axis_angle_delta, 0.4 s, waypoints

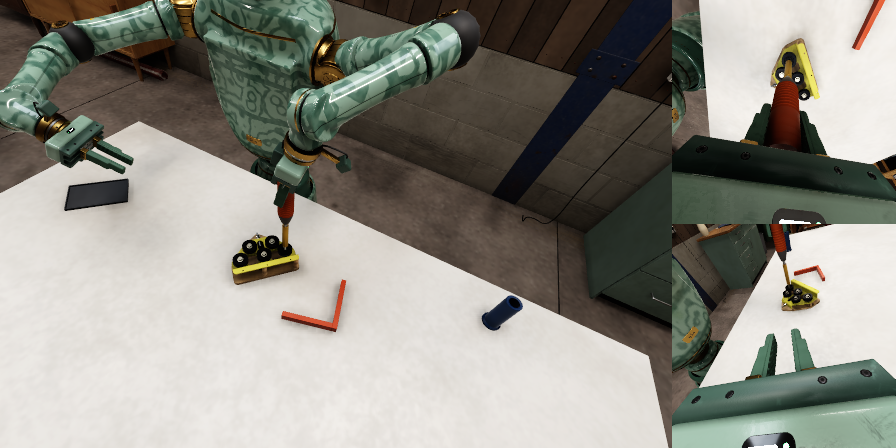R 534 -74 198, -28 86 -42, 95 30 -2, 22. L 442 296 236, 5 -24 -97, 98 18 0, 36. Base. Camera 851 551 711, -63 -20 -75, -44 88 14

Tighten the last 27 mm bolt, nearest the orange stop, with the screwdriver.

right position: 0.0 0.0 0.0
left position: -0.2 0.4 0.1; gripper: 2.7
base: 0.0 0.0 0.0
